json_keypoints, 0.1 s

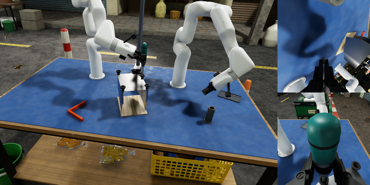R 360 71 321, 0 94 -34, 100 0 0, 34. L 357 476 142, 11 -70 -70, 53 -55 64, 2. Camera 1356 196 705, -84 -11 -53, -15 99 4
{"right": {"points": [359.7, -42.3, 361.6, 332.6, 70.5, 320.9, 386.5, 70.6, 320.9]}, "left": {"points": [343.4, 560.6, 226.5, 362.8, 470.2, 149.2, 351.3, 482.3, 135.3]}}

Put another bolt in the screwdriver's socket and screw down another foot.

{"right": {"points": [359.3, -42.2, 357.0, 337.3, 70.6, 316.0, 381.6, 70.5, 316.1]}, "left": {"points": [361.6, 540.8, 230.1, 379.4, 443.7, 161.1, 374.3, 455.7, 145.8]}}
